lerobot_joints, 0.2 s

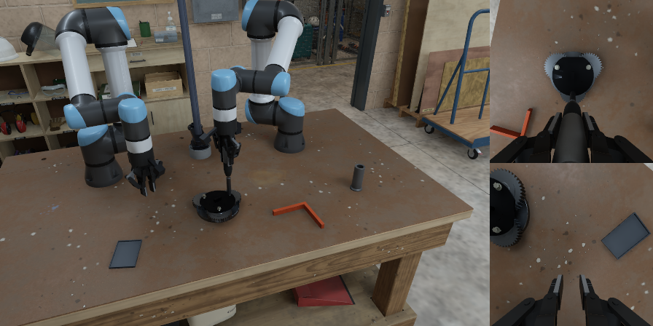R joints 6 -10 129 119 90 -27, 414 -249 150, 0 1 -100, 54 -84 -1, 24. L joints 35 5 107 113 90 146, 398 26 202, 1 -1 -100, -93 -37 -1, 34. Camera 1419 -227 825, -81 25 -52, 30 95 -1
{"right_j1.pos": 5.7, "right_j2.pos": -9.9, "right_j3.pos": 129.1, "right_j4.pos": 119.1, "right_j5.pos": 89.8, "right_j6.pos": -27.1, "right_grip.pos": 29, "left_j1.pos": 34.5, "left_j2.pos": 4.8, "left_j3.pos": 107.1, "left_j4.pos": 112.7, "left_j5.pos": 90.3, "left_j6.pos": 146.4, "left_grip.pos": 40}

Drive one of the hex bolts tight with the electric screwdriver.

{"right_j1.pos": 5.7, "right_j2.pos": -9.8, "right_j3.pos": 129.1, "right_j4.pos": 119.1, "right_j5.pos": 89.8, "right_j6.pos": -27.1, "right_grip.pos": 29, "left_j1.pos": 34.5, "left_j2.pos": 5.1, "left_j3.pos": 107.4, "left_j4.pos": 112.6, "left_j5.pos": 90.3, "left_j6.pos": 146.4, "left_grip.pos": 29}
